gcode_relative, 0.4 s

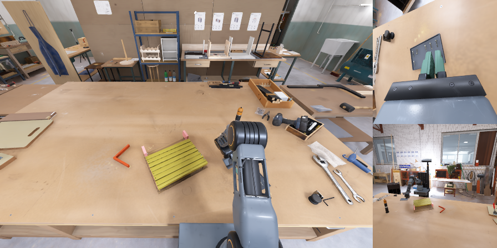R 413 -119 833, -68 -47 -57, -26 88 -41, 6. Base. Camera 25 167 1507, 76 1 -65, 1 -100 0

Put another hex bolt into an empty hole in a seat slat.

G91 G1 X-11.6 Y82.6 Z14.7 A-10.3 B-19.6 C-1.4 S0.2
